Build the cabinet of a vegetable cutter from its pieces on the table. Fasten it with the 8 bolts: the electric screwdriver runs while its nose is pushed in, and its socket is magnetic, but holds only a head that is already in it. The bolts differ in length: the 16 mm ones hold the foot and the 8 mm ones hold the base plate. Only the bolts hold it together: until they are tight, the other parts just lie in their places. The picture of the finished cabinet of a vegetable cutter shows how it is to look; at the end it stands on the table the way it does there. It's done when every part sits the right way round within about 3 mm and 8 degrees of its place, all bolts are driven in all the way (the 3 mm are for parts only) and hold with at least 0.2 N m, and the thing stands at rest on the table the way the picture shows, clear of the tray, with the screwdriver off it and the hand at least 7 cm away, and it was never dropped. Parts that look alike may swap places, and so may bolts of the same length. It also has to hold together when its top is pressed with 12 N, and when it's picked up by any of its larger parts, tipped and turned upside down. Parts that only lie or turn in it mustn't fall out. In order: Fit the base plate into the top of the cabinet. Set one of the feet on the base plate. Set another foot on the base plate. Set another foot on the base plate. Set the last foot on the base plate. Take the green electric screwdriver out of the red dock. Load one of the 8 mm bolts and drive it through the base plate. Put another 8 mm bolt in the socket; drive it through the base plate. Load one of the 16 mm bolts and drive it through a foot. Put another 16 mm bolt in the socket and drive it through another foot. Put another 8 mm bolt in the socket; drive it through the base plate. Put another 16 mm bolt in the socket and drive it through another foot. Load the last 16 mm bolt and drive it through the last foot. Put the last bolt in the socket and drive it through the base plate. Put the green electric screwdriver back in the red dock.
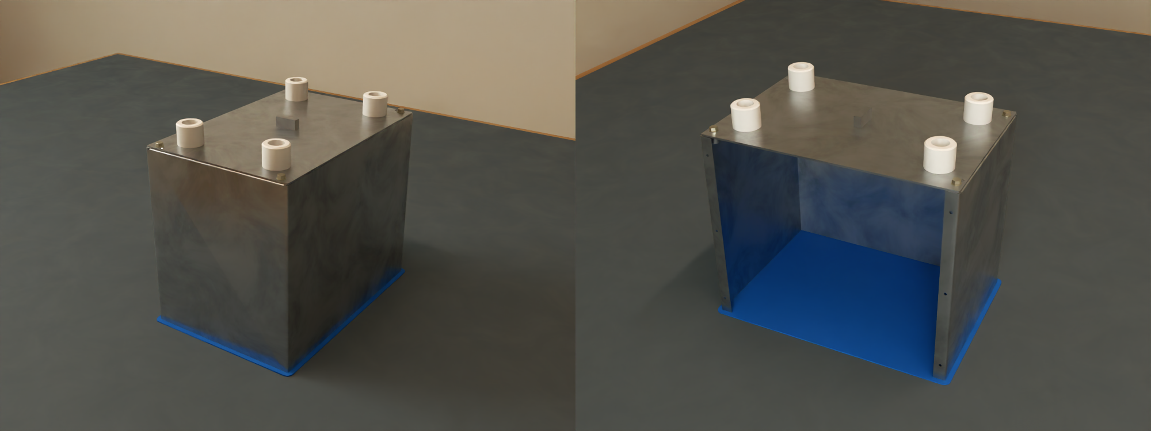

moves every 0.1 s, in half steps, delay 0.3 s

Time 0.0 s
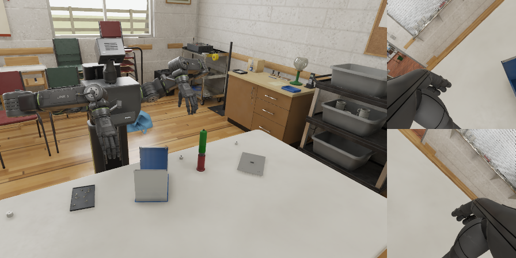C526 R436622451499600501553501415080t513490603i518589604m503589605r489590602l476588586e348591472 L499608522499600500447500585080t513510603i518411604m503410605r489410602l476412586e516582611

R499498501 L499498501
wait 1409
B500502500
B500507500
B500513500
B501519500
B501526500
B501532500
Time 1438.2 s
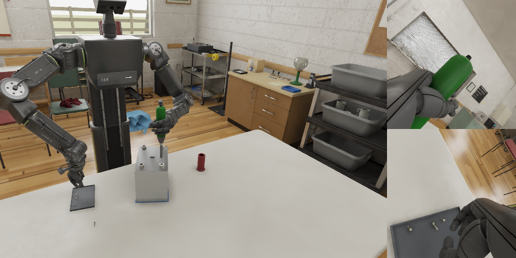C526 R390685468530594484426534558004t515527590i515551592m505537562r491534555l482533550e347581468 L469603467431489428428524565000t514455602i517435605m504462604r490450602l477450591e496622586

R497522506495486545500e602532510
R500522506496490541500 Le506496497
R500518503496492530500
R500514503497494520500
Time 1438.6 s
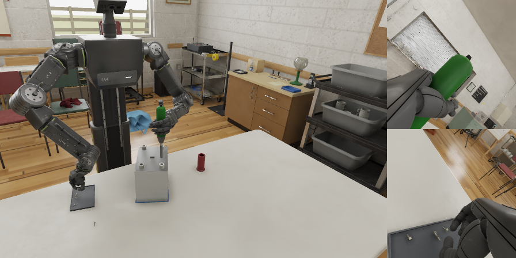C526 R388689469506598483414514549004t515527590i515551592m505537562r491534555l482533550e362585468 L469603467431489428428524565000t514455602i517435605m504462604r490450602l477450591e496622586

R499510504
R500506503500498506500
hold
hold
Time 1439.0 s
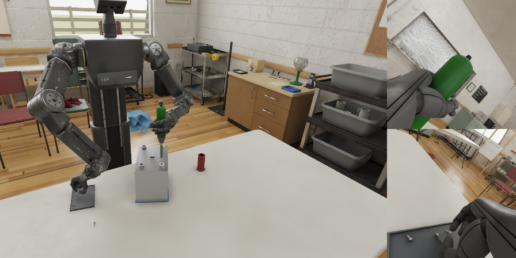C526 R387692469488597481411497545004t515527590i515551592m505537562r491534555l482533550e374591470 L469603467431489428428524565000t514455602i517435605m504462604r490450602l477450591e497622586

hold
hold
hold
hold
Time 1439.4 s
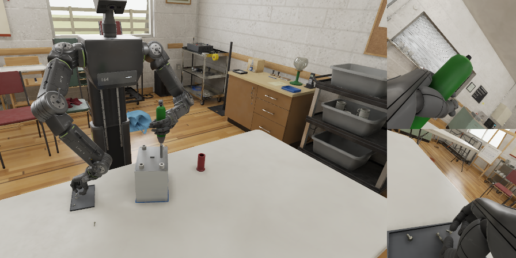C526 R387693469485597481410495544004t515527590i515551592m505537562r491534555l482533550e375592471 L469603467431489428428524565000t514455602i517435605m504462604r490450602l477450591e497622586

hold
hold
hold
hold
hold
hold
hold
Lt499474485
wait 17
R499500501
R496504499499500499500
R496510496
R493520493499502499500
R496526493
R496524496
R497518500
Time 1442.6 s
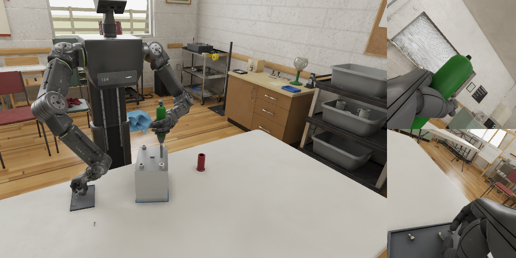C526 R387694469486597481410496544004t515527590i515551592m505537562r491534555l482533550e375592471 L469603467431489428428524565000t513455602i517435605m504462604r490450602l477450591e497622586

R499512501
hold
R500504503
Rt499500501
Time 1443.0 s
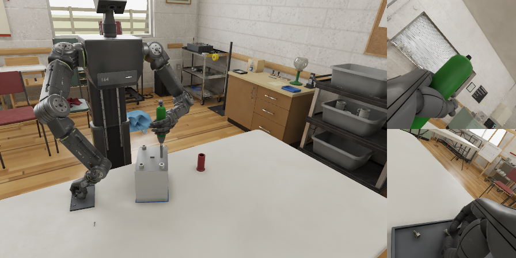C526 R387698468486597481411496545004t515527590i515551592m505537562r491534555l482533550e376596473 L469603467431489428428524565000t513455602i517435605m504462604r490450602l477450591e497622586

R497502503
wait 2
Rt498499502
hold
Lt500475486
hold
Rt498498502
hold
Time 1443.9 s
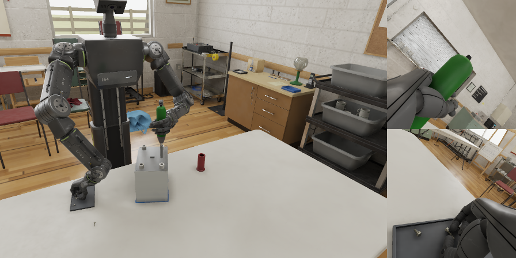C526 R387699468486597480411496545003t515528590i515551592m505537562r491534555l482533550e376596474 L469603467431489428428524565000t514455602i517435605m504462604r490450602l477450591e497622586

hold
hold
hold
hold
hold
Rt497498502
hold
hold
Rt497497502
hold
hold
hold
hold
hold
Rt497497503
hold
hold
hold
hold
hold
hold
Rt497496502
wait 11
Rt499499501i500498500
Rt499500500
Rt500503498i500496498m500500498r500500498l500500499
Rt501505498i501495497m500500497l500500498
Rr500500497
Rt500504499m500500497l501500498
Rt500502500i500498500r500500498l501500498
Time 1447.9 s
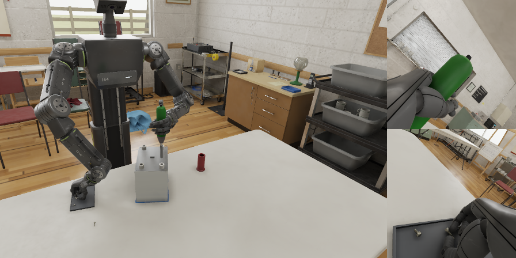C526 R387699467486597480411496545002t515528590i515549591m505537562r491534555l482533550e376596474 L469603467431489428428524565000t514455602i517435605m504462604r490450602l477450591e497622586

Rt500502500m500500497r500500498
Rt500502500i500498500r500500498l500500498
Rt500503500i500498500m500500497r500500498l500500498
Ri501497499r500500498
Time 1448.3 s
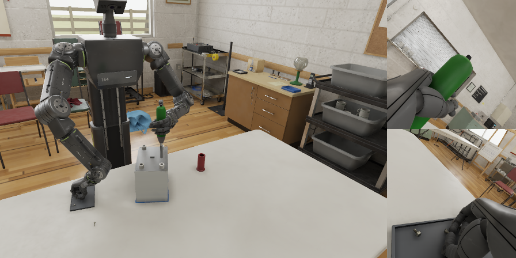C526 R387699468486597481411496545000t515533588i516546589m505537558r491534552l483533547e376596474 L469603467431489428428524565000t514455602i517435605m504462604r490450602l477450591e497622586

Rt500503499m500500498r500501498l500500498
Rt499502499i500498499m500501499l500501499
Rt500502499
Rm500500501l500501500
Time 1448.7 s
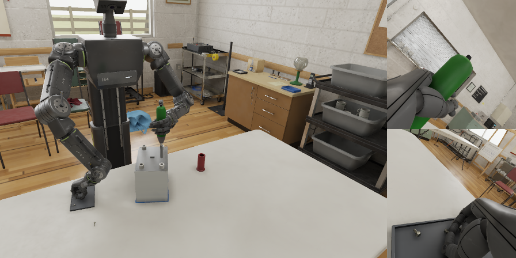C526 R387699468486597480411496545000t515534589i516545590m505537555r492534550l482533545e376596474 L469603467431489428428524565000t514455602i517435605m504462604r490450602l477450591e497622586

hold
hold
R499498501t500502500
R499496501r500500501
R499492501
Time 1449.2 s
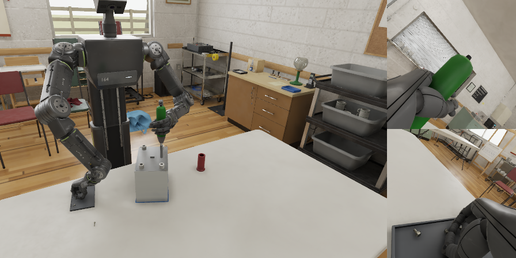C526 R387699468486597480411496545000t515534589i516545590m505537555r492535549l482534544e376596474 L469603467431489428428524565000t514455602i517435605m504462604r490450602l477450591e497622586

R499486501t500502499i501497499
R499478501t500503498i501496498r500501499
R499472501t500504498m500501499
R500472503i500496498r500501498l500501499
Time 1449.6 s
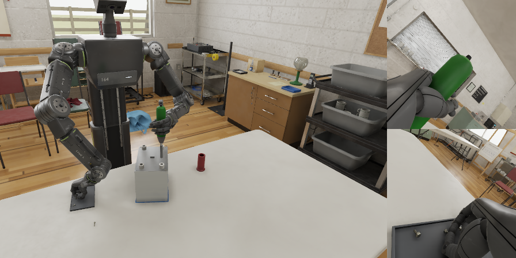C526 R387699468486597480411496545000t515534589i516545590m505537555r492535549l482534544e376596473 L469603467431489428428524565000t514455602i517435605m504462604r490450602l477450591e497622586

R500478503m500501498
hold
hold
hold
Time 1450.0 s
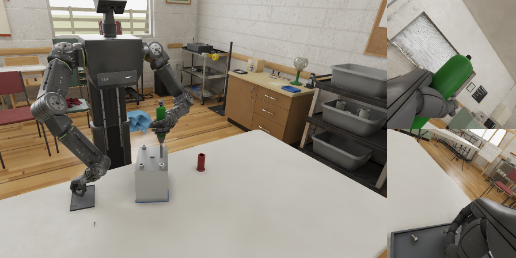C526 R387694468486597480411496545000t515534590i516545590m505538554r492536548l482535544e374593472 L469603467431489428428524565000t514455602i517435605m504462604r490450602l477450591e497622586

R497498503
hold
hold
hold
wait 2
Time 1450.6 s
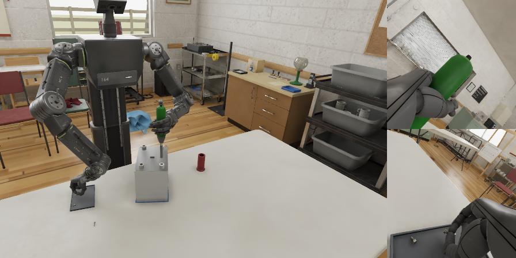C526 R386693468486597481411496545000t515534590i516545591m505538553r492536548l482535543e374592471 L469603467431489428428524565000t514455602i517435605m504462604r490450602l477450591e497622586

R500496503499500499500
R500492503499502496500
R500488503494506492500
R497486503490512485500
R497486503484518476500e465472485
R496486504481524470500
R497490506481528468500e441478489
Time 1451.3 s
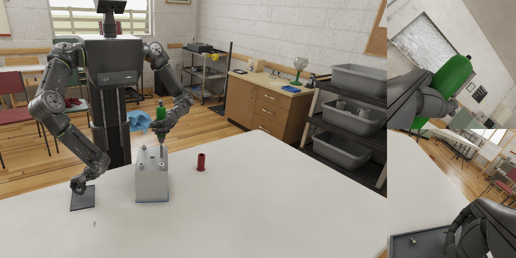C526 R387693468487597480411497545000t515534590i516545591m505538553r492536548l482535543e373591471 L469603467431489428428524565000t514455602i517435605m504462604r490450602l477450591e497622586

R497490506483532466500e425490496
R500490506483534466500e417500505
R500490506484536465500e414502511
R501488504486536466500
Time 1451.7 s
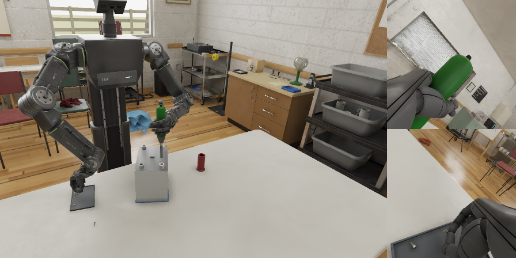C526 R387691468499596471418516555000t515534590i516545591m505538553r492536548l482535543e365586468 L469603467431489428428524565000t514455602i517435605m504462604r490450602l477450591e497622586

R501488504488536466500
R504488504490538468500
R506488506490540470500
R507486507493544473500
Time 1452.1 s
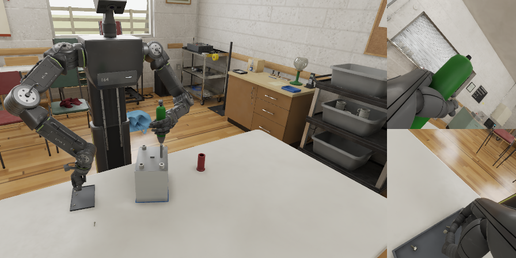C526 R387689468510592461435536568000t515534590i516545591m505538553r492536548l482535543e352586469 L469603467431489428428524565000t514455602i517435605m504462604r490450602l477450591e497622586

R507486507494544475500
R509486508496546476500
R509486508497546477500
R511484508497546480500
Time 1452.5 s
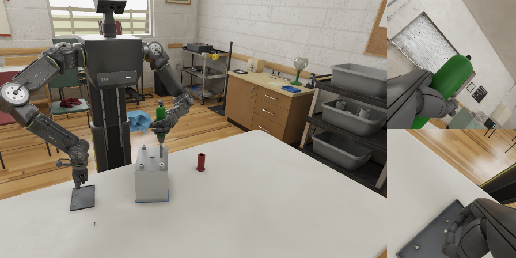C526 R388687468515587453459549577000t515534590i516545591m505538553r492536548l482535543e343585471 L469603467431489428428524565000t514455602i517435605m504462604r490450602l477450591e497622586

R511484508497546480500
R513484510500548480500
R514484508500548480500
R514486508503548480500
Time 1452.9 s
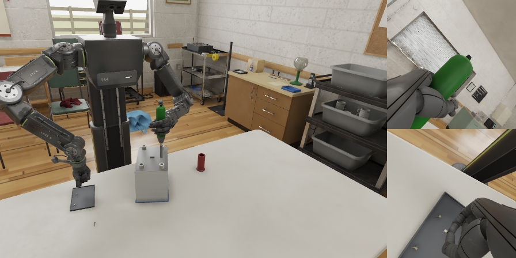C526 R390685469513584447488554583000t515534590i516545591m505538553r492536548l482535543e336584473 L469603467431489428428524565000t514455602i517435605m504462604r490450602l477450591e497622586

R513484507503546480500
R516484507503548480500
R516484507504548482500
R516484507505548480500
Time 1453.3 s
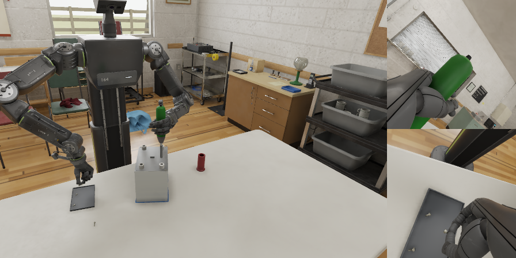C526 R392683470508583444513554583000t515534589i516545591m505538553r492536548l482535543e332584475 L469603467431489428428524565000t514455602i517435605m504462604r490450602l477450591e497622586

R514484506505546480500
R513484507505546480500
R513484507505546480500i501495498
R516482507508546480500
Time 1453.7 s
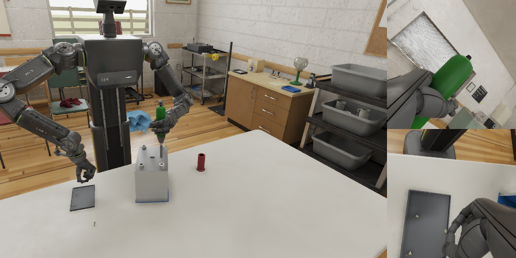C526 R394680471501584445544549575000t515534589i516545591m505538553r492536548l482535543e328585477 L469603467431489428428524565000t514455602i517435605m504462604r490450602l477450591e497622586

R517482506508546480500
R517482506508546480500
R517482506510546479500
R516480507510546479500
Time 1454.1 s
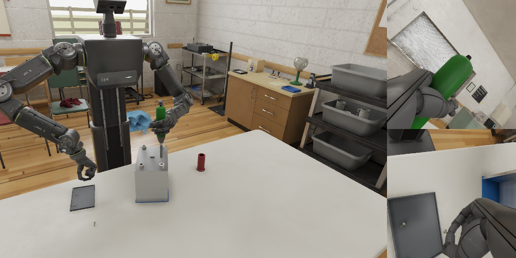C526 R396678472496586449568540562000t515534590i516545591m505538553r492536548l482535543e325586480 L469603467431489428428524565000t514455602i517435605m504462604r490450602l477450591e497622586

R513480507510546479500
R513482507510546479500
R514482506511544477500
R514482506514544477500
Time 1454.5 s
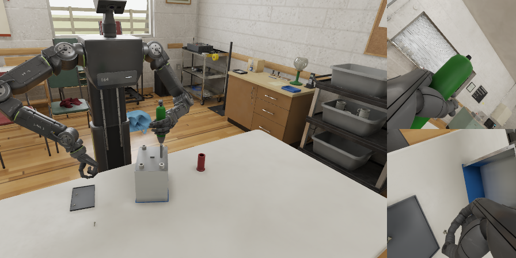C526 R399675472493589455586528543000t515534590i516544591m505538553r492536548l482535543e322587482 L469603467431489428428524565000t514455602i517435605m504462604r490450602l477450591e497622586

R514482506515542476500
R514482506518542476500
R513482504520540474500
R510484504521538473500
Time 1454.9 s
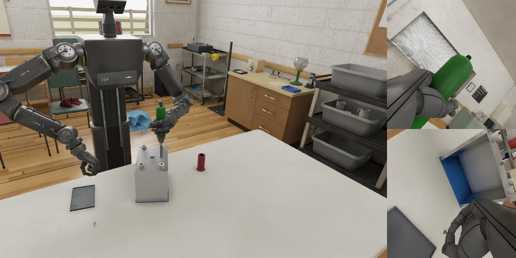C526 R401673473493592462596517523000t515534590i516544591m505538553r492536548l482535543e319588485 L469603467431489428428524565000t514455602i517435605m504462604r490450602l477450591e497622586

R510486504522536472500
R509488506524534473500
R509488503525532471500
R506488503528532471500
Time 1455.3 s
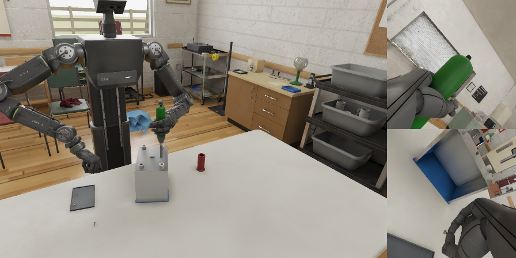C526 R404670474500597475600500498000t515534590i516544591m505538553r492536548l482535543e316589488 L469603467431489428428524565000t514455602i517435605m504462604r490450602l477450591e497622586

R506488503529530470500
R507488504529530470500
R507488504529530470500
R507488504529530470500
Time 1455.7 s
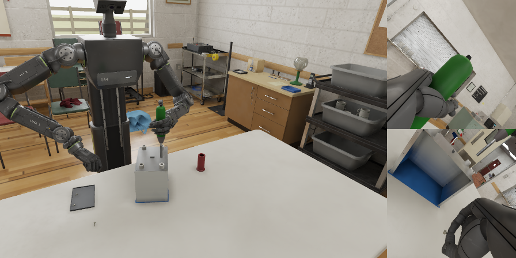C526 R406668475512599488596486478000t515534590i516544591m505538553r492536548l482535543e314590492 L469603467431489428428524565000t514455602i517435605m504462604r490450602l477450591e497622586

R506488503529528470500
R504490504528528469500
R504490504528528469500i501496497
R506490506531528469500
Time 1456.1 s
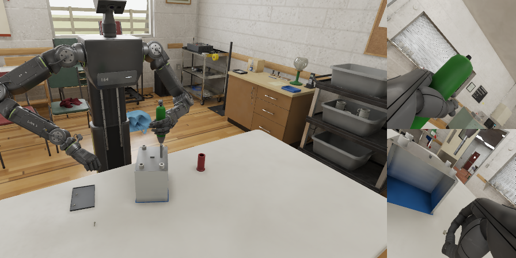C526 R408666475527596502588476458000t515534590i516544591m505538553r492536548l482535543e311593496 L469603467431489428428524565000t514455602i517435605m504462604r490450602l477450591e497622586

R504490504531526469500
R506490503531526469500
R504490504529524467500
R504492504531524466500
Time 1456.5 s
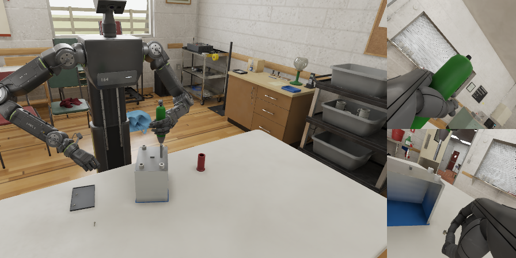C526 R409664476543590511577470443000t515534590i516544591m505538553r492536548l482535543e309597503 L469603467431489428428524565000t514455602i517435605m504462604r490450602l477450591e497622586

R506492506531522466500 L499498504
R506494506534522466500 L493496504500502500500
R504494504532520467500 L480494509500504503500
R504494504532520464500 L456486510497508506500
